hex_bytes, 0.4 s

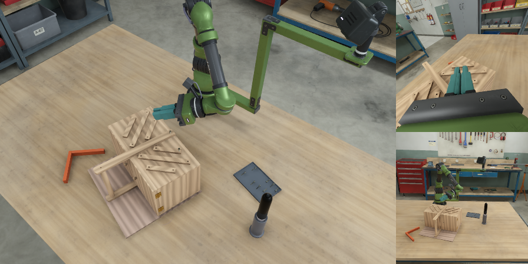R -130 740 715, -95 30 9, 9 0 100, 6. Camera 1745, 0 76 65, 100 0 0

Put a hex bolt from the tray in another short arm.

71C82691F73D958838FFE
